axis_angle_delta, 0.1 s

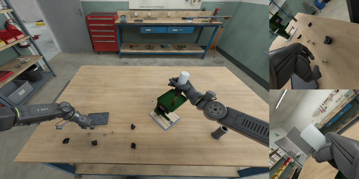R 520 -170 352, 34 94 1, 94 -34 8, 0, tips 14 44 98, 17 47 105, 4 36 100, -11 43 104, -24 56 92. L 444 293 27, 0 0 -100, 8 100 0, 10, tips 15 -23 90, 15 -56 91, 5 -36 62, -8 -34 55, -18 -33 50. Base. Camera 135 1 671, 72 0 -69, 0 -100 0

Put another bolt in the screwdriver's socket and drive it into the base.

right position: 0.0 0.0 -0.1; rotation: 0.97 0.21 -0.08 0.5; thumb: 0.8 2.8 -2.3; index: -0.1 -2.9 -1.7; middle: 0.0 0.0 0.0; ring: 0.0 -0.1 0.0; little: 0.0 -0.1 0.0
left position: 0.0 0.0 0.0; rotation: 0.17 0.41 0.90 0.1; gripper: 1.0; thumb: 0.0 0.0 0.0; middle: 0.0 0.0 0.0; ring: 0.0 0.0 -0.1; little: 0.0 0.0 -0.1
base: 0.0 0.0 0.0
